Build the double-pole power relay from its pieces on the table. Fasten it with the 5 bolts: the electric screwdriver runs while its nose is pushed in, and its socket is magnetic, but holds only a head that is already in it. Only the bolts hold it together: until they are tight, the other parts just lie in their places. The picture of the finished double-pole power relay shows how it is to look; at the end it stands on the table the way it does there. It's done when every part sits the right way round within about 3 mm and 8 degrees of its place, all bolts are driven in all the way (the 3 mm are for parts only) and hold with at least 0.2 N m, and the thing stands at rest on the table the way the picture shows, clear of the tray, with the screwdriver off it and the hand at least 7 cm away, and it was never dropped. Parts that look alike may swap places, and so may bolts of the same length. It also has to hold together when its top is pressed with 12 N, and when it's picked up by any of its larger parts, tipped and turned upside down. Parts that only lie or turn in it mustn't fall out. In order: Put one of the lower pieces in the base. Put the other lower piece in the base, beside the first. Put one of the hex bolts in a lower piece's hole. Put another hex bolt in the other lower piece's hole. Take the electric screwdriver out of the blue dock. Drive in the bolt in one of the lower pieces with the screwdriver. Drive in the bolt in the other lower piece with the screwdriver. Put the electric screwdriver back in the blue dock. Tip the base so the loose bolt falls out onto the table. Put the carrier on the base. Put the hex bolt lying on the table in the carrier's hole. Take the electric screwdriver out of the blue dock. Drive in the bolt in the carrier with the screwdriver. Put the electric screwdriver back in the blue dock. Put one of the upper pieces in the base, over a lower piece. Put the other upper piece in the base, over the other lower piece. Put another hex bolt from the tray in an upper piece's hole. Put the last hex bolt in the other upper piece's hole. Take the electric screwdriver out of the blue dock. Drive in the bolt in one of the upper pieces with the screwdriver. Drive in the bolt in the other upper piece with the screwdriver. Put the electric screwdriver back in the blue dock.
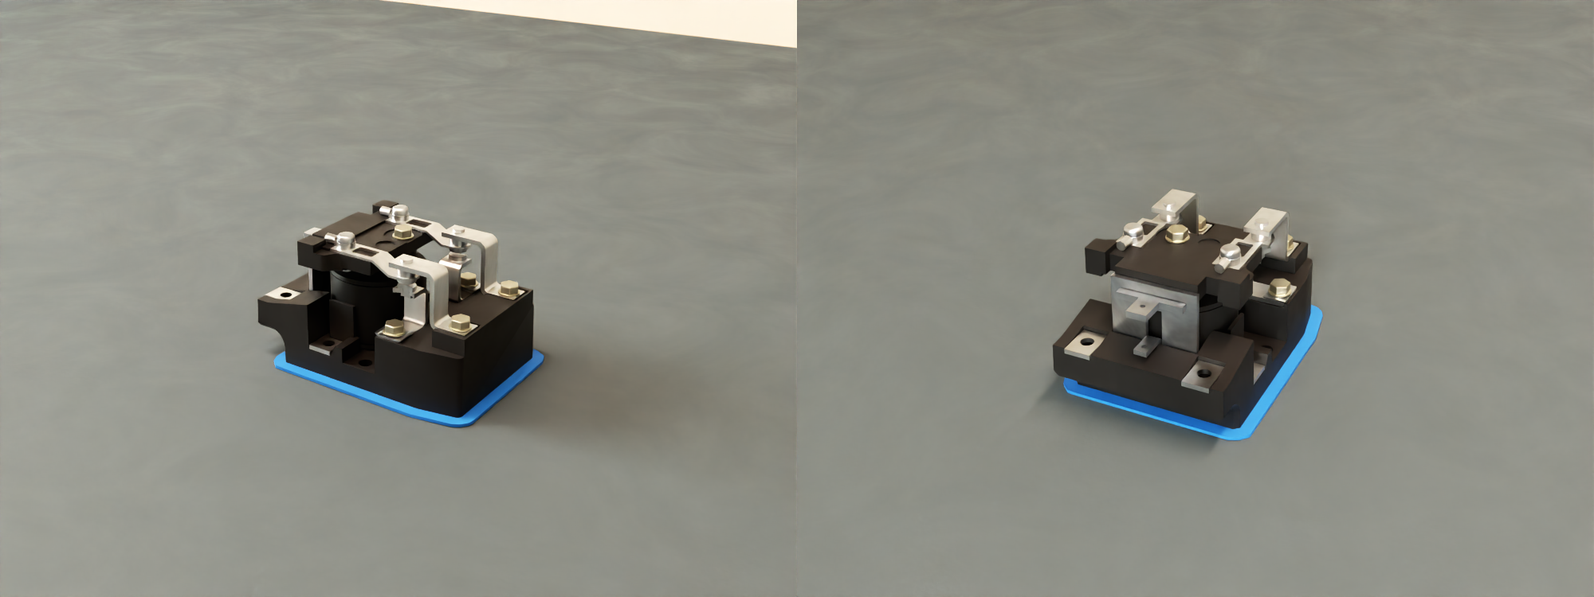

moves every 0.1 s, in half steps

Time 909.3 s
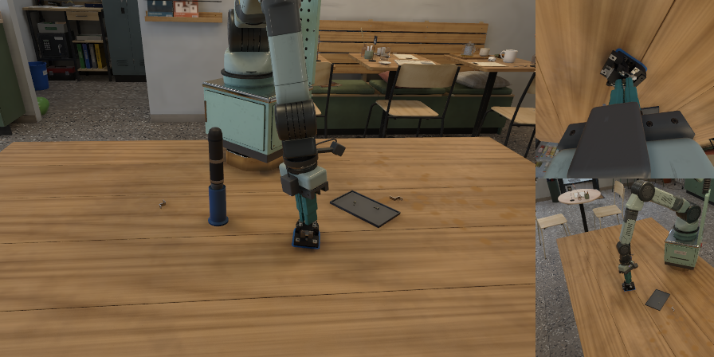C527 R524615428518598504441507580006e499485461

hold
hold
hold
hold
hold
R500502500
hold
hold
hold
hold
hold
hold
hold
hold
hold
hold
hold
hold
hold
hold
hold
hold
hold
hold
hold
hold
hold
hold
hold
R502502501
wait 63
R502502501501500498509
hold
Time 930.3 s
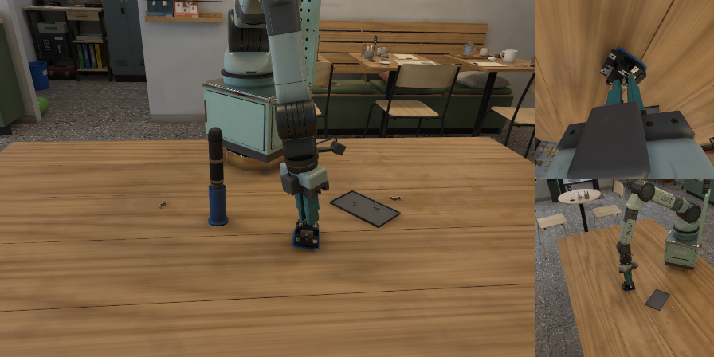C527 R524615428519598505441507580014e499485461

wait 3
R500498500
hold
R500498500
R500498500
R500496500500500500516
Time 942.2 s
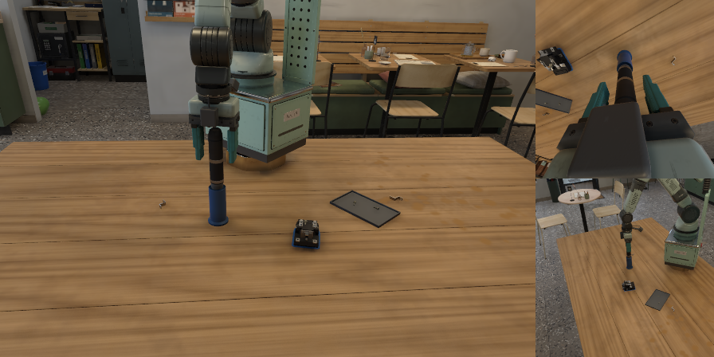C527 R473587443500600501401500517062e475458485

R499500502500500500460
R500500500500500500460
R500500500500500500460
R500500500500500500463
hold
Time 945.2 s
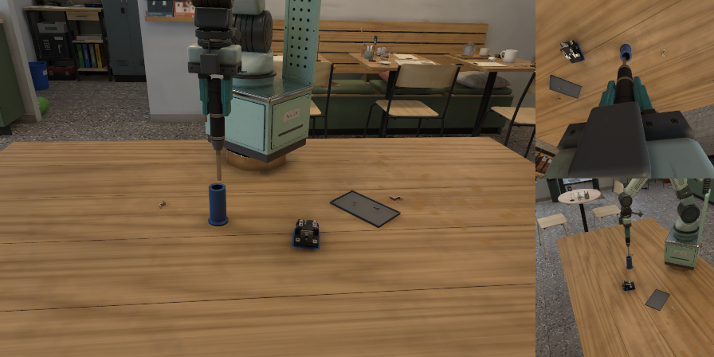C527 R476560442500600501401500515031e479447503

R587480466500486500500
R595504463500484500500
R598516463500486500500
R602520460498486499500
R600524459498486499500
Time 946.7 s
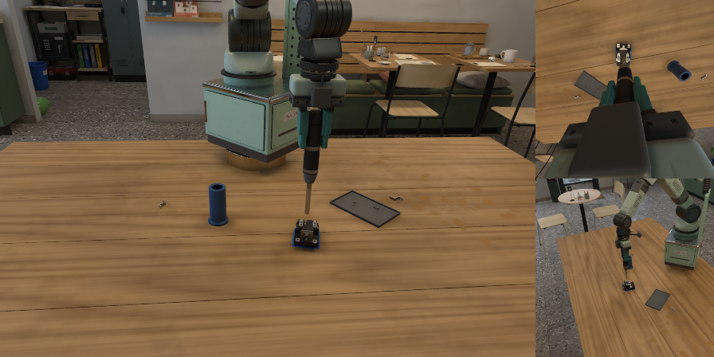C527 R522571425500600500400500491031e496460482

hold
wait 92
R500506504500506500500
R499514511500514500500
R499518511500518500500
R500516504502520501500
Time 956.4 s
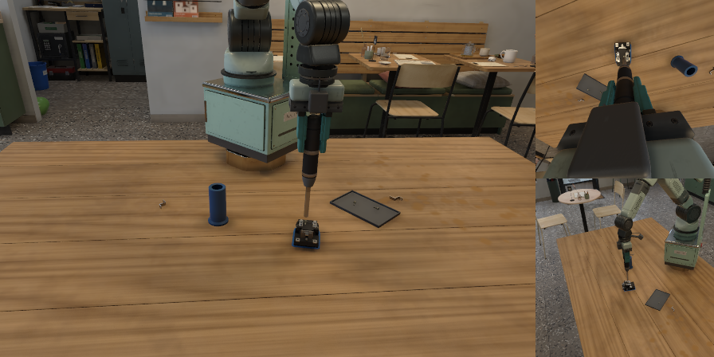C527 R522574427500600500400500501031e497460482

R500510500500514500500
R500506500
R500502500
hold
R501500498
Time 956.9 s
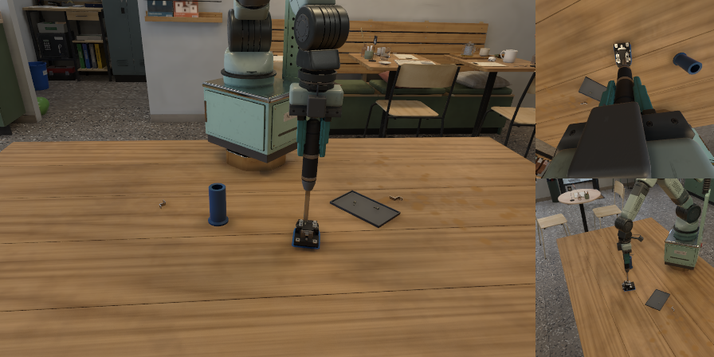C527 R522575427500600500400500505031e498461481

R500502500
hold
R500500500
R500500500
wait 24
R502496501
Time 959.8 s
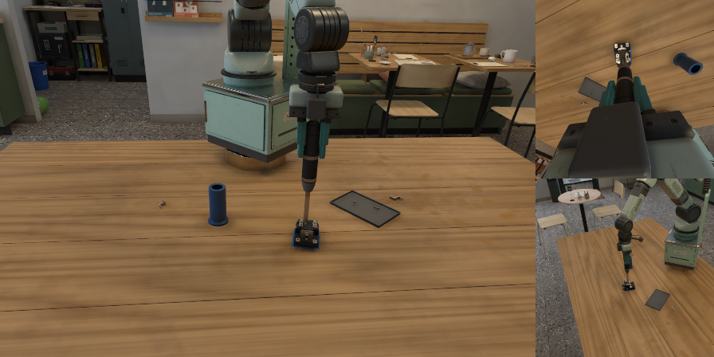C527 R522576427500600500400500505031e498462481

R502492501
R500486500
R498482499
R498476495
R500474491
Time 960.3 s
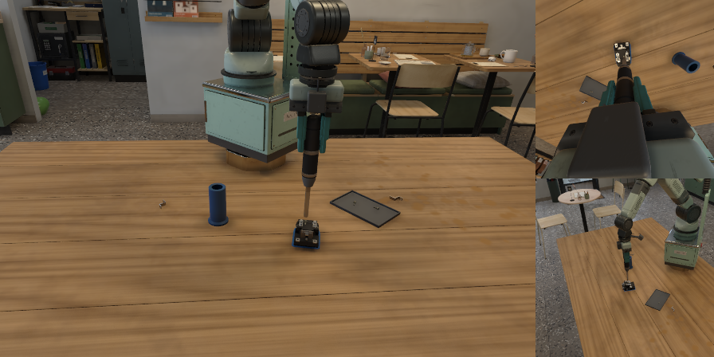C527 R522573426500600500400500505031e497460483

R502482492
hold
hold
hold
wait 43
R500504504
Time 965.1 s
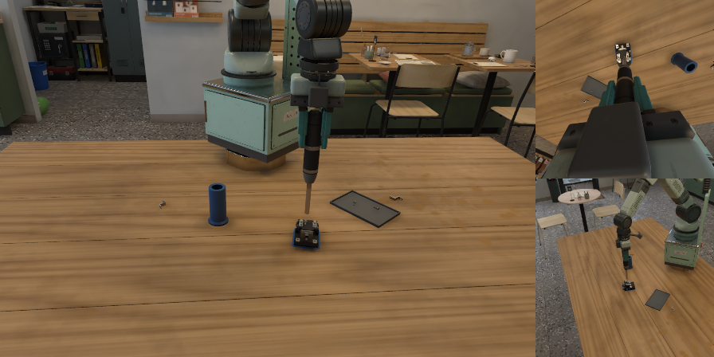C527 R522571425500600500400500505031e497460483

R500514509
R500520509
R499518506502502501500
R499512502
R498506499500500500500
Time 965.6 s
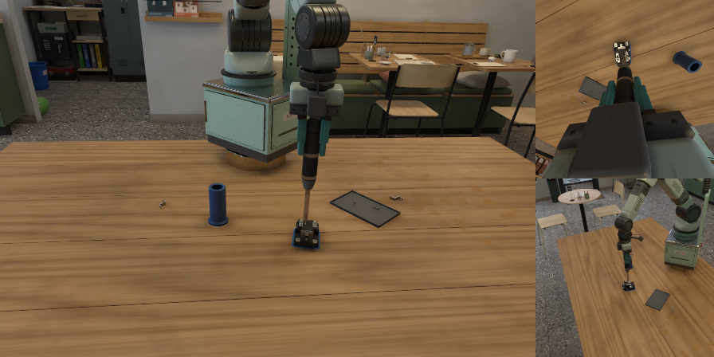C527 R522575427500600501400500506031e498461482

hold
R500500500
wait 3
R501500498
hold
R500498500
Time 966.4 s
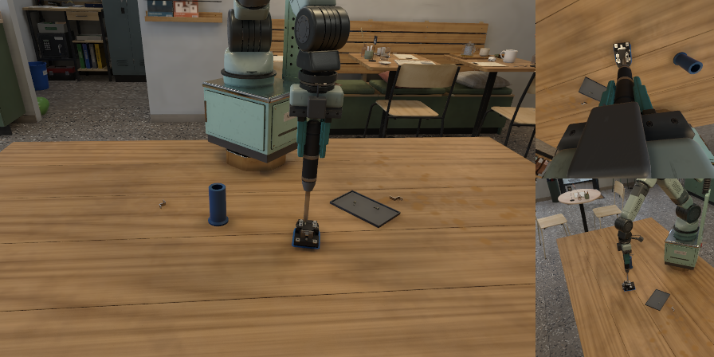C527 R522576427500600501400500506031e498462481

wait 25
R498496499
R500496500
hold
hold
R500500500
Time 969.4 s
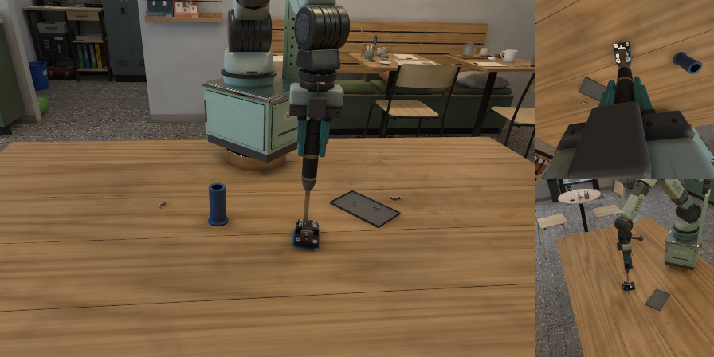C527 R522576427500600501400500506031e498461481

hold
R501500498
hold
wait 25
R498496499
hold
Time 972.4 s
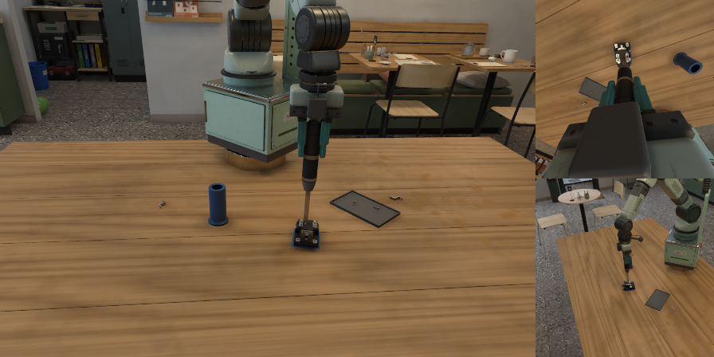C527 R522576426500600501400500506031e498462481

R500496500
R501498503
R501500503
hold
hold
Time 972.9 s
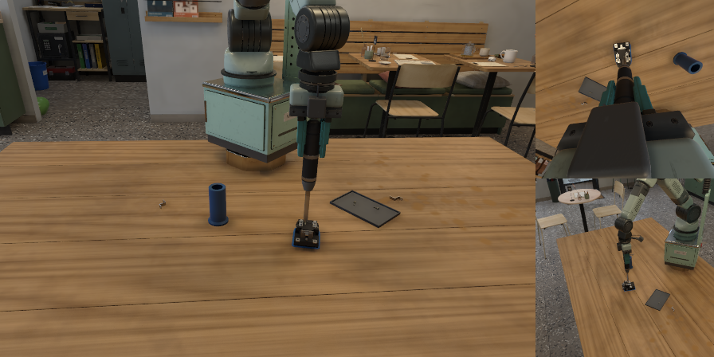C527 R522576427500600501400500506031e498461481

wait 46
R500500500
R500502500
R500502500
R500502500
R500502500
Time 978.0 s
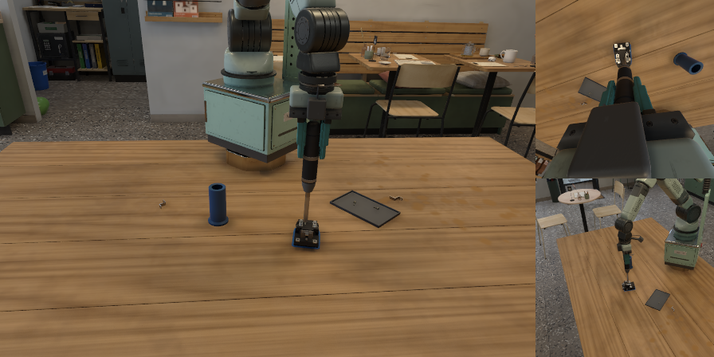C527 R522577427500600501400500506031e498462481

R500502500
R500502500
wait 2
R500500500
hold
R499500497
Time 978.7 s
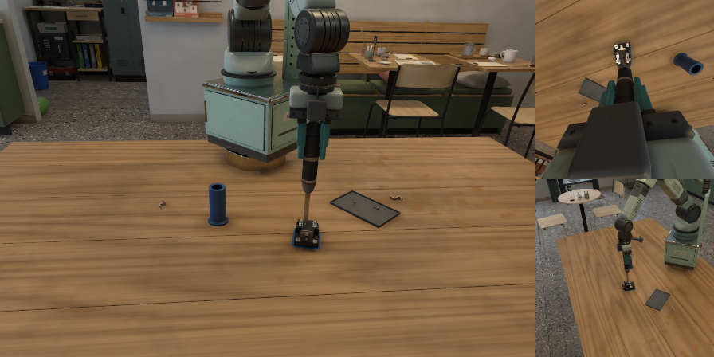C527 R522577426500600500400500506031e498462481

hold
hold
hold
hold
hold
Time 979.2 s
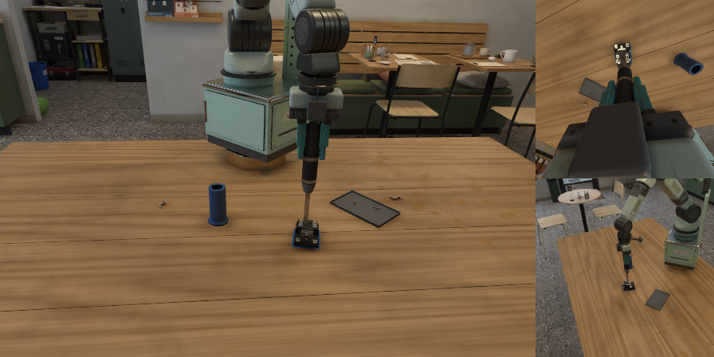C527 R522577426500600501400500506031e498462480

hold
hold
hold
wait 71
R500504500
R500506500
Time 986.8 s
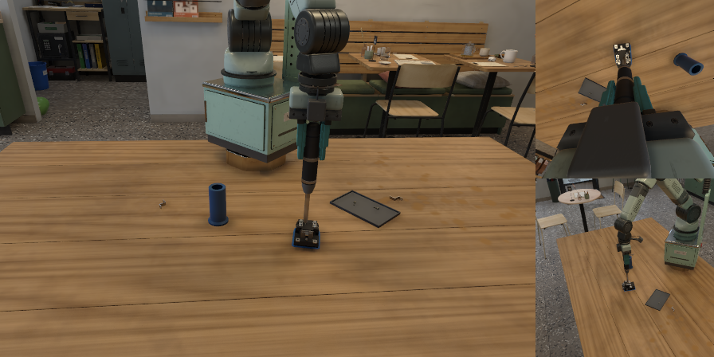C527 R522577426500600501400500506031e498462480

R500508500
hold
R500506500
R500508500
hold
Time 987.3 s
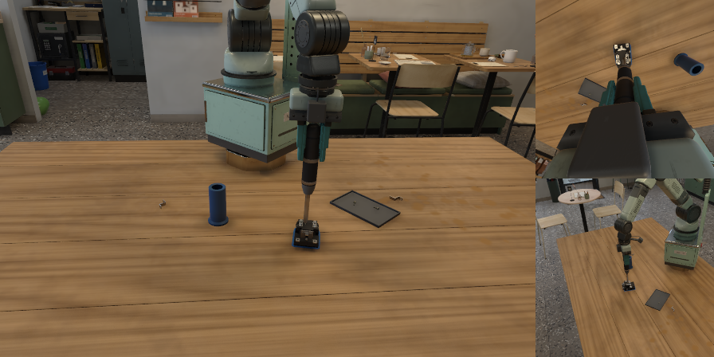C527 R522578426500600501400500506031e498463480

hold
R500508500
hold
hold
hold
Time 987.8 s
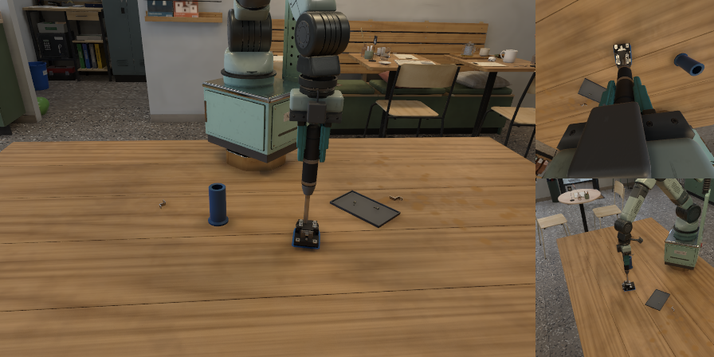C527 R522578426500600501400500505031e498463480

R499508502
hold
R500508500
hold
R500508500
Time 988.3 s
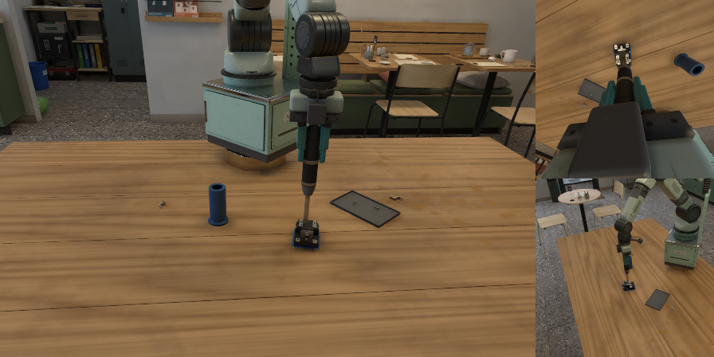C527 R522578426500600501400500506031e498463479

hold
hold
R498508499
hold
R500508500
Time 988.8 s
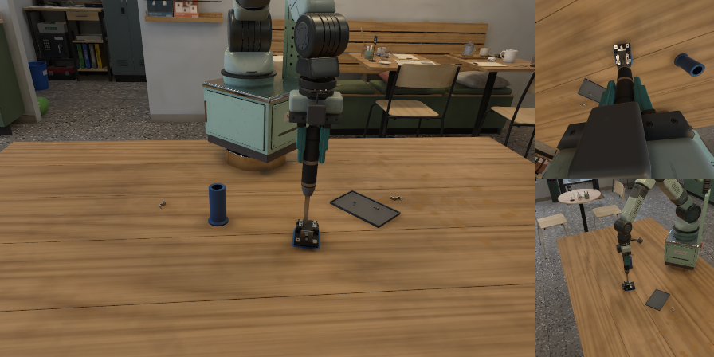C527 R522578426500600501400500506031e498463479

hold
R499508502
hold
hold
R500508500
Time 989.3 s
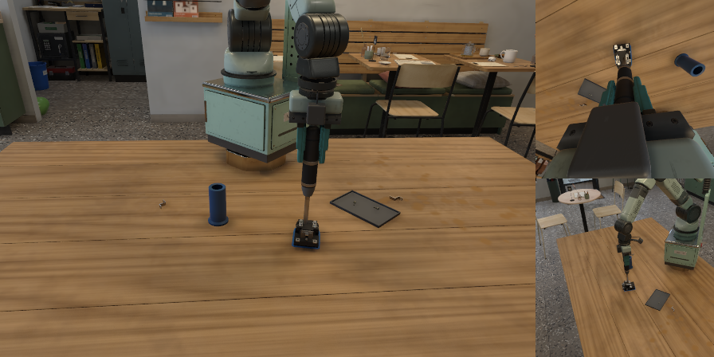C527 R522579426500600501400500505031e498463479

hold
R500508500
hold
hold
R500510500
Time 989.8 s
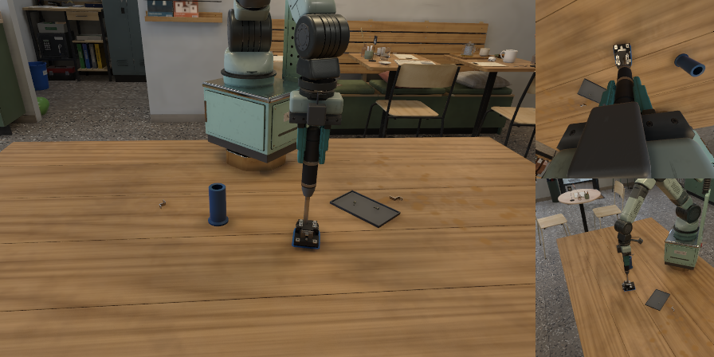C527 R522579426500600501400500505031e498463479

hold
R499508502
hold
hold
hold
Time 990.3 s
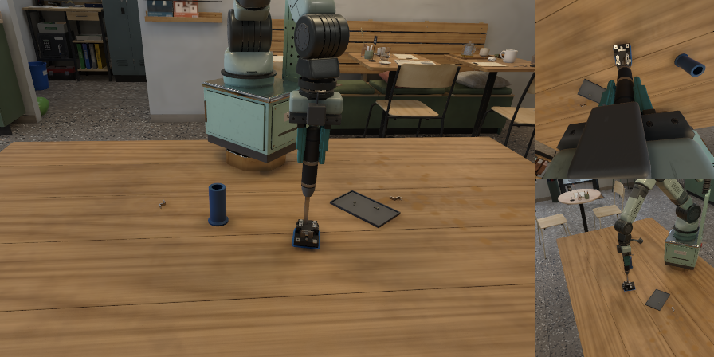C527 R522579426500600501400500505031e498463479

hold
Re508504498
hold
hold
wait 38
R500502500
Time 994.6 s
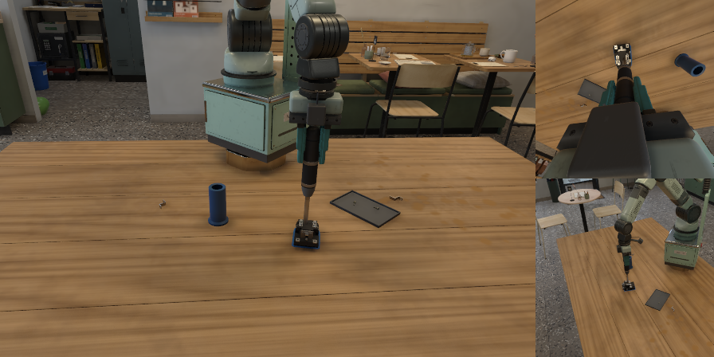C527 R522579426500600501400500506031e499463479

R499496502
hold
R496500500499500497500
R486502501499500490500
R474504502497500480500
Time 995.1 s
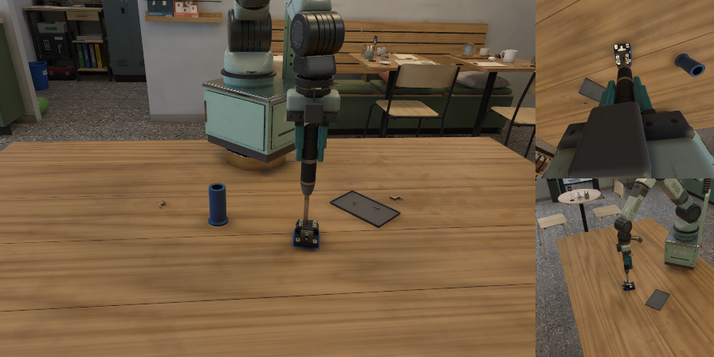C527 R521578426504600500400504506031e496462480

R466506504496500475500
R462508507496500470500
R460510506496500470500
R461512504496500470500
R466512504495500472500
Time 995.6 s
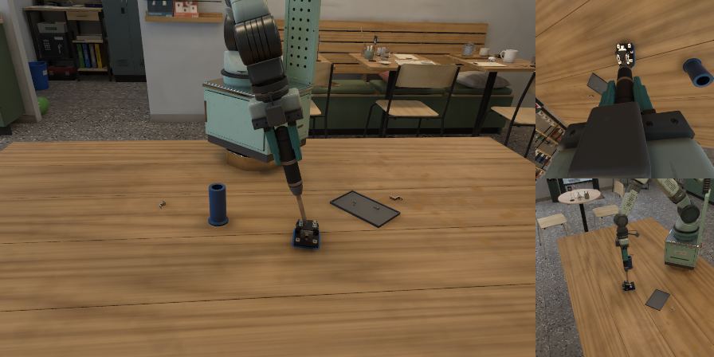C527 R510580427531595497405531505031e473463480

R473510503496500477500
R487506502497500489500
R497500501
R500494500
R496488500
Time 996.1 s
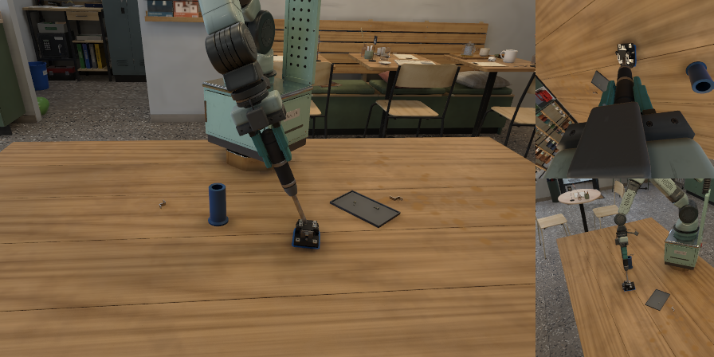C527 R507581428540592496409540504031e463465480

R493480501
R492472502
R485460506501502503500
R474450513502504508500
R452444521502506517500
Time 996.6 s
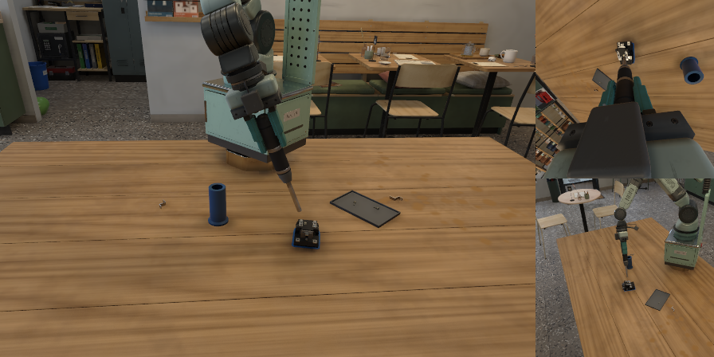C527 R504573429538592495408539505031e464460487

R431444530504506525500
R418450537507506529500
R413456541506508531500
R413464541508508532500
R421478536507508529500
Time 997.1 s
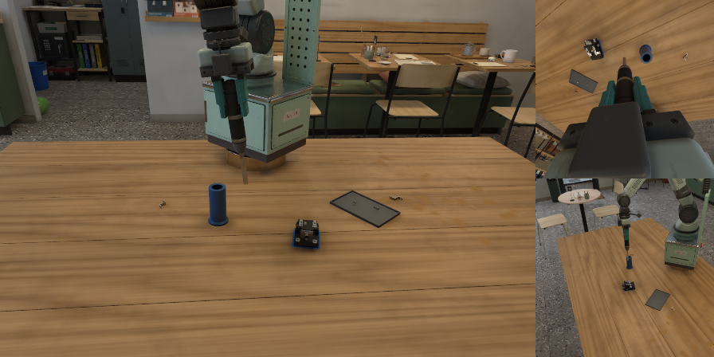C527 R484560438514599498402515513031e473449502

R443502525505506521500
R466524516504502514500
R483530506
R495526502
R499524502
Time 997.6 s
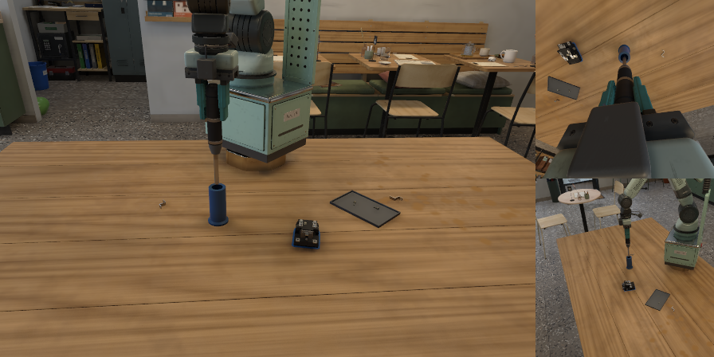C527 R473564443500600501401500516031e473449501

R502528501
R503534499
R501540498
R500544500
R501546503
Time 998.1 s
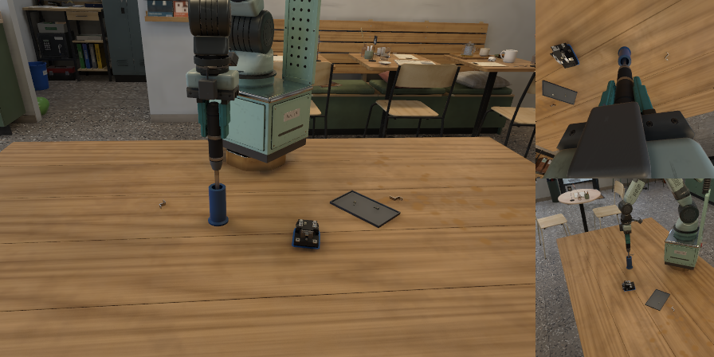C527 R473574443500600501401500516031e472453494

R501544503
R500538500
R498528499
R500516500
R500506500
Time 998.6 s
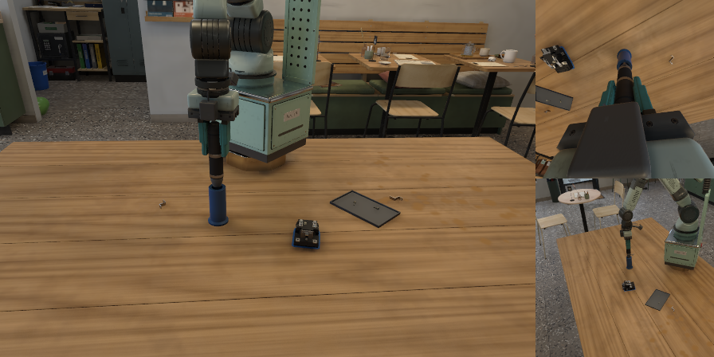C527 R473584443500600501401500516031e471457488

hold
hold
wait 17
R501500498
R501504498
R501506498
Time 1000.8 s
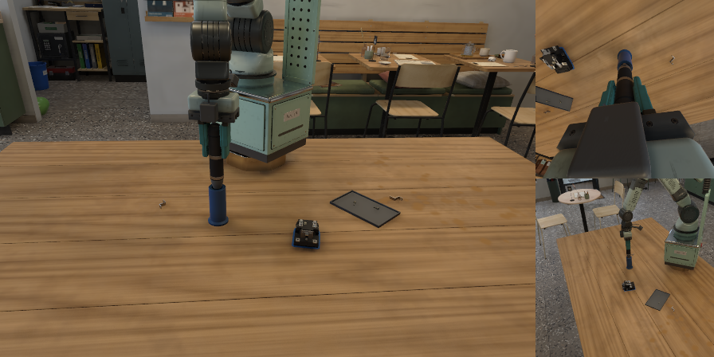C527 R473585443500600501401500516031e471458487

R500508500
R500506500
R500506500
R500504500
R500504500
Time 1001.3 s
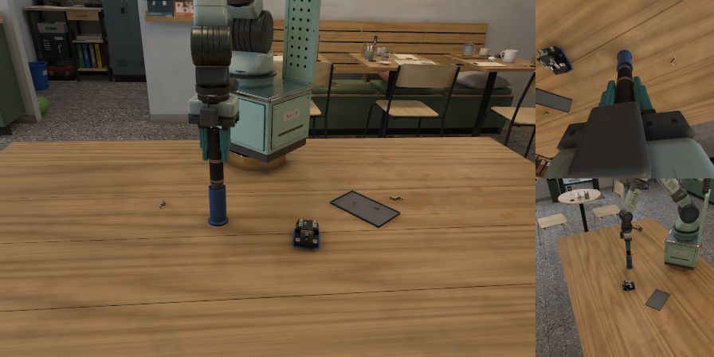C527 R473587443500600502401500516031e471459485

R501504498
R501496498
hold
hold
hold
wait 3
